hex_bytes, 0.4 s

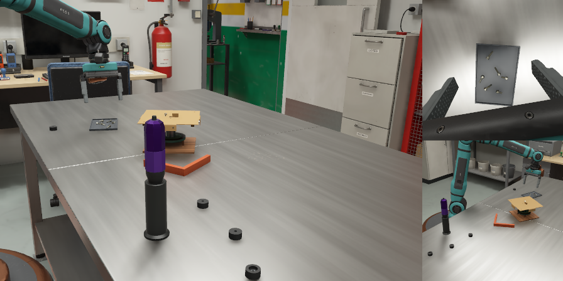R -373 292 1444, 10 98 -19, -88 0 -47, 110. Base. Camera 398, 1 29 96, 100 -2 0

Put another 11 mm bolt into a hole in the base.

7B28078818037F47FB000800800800
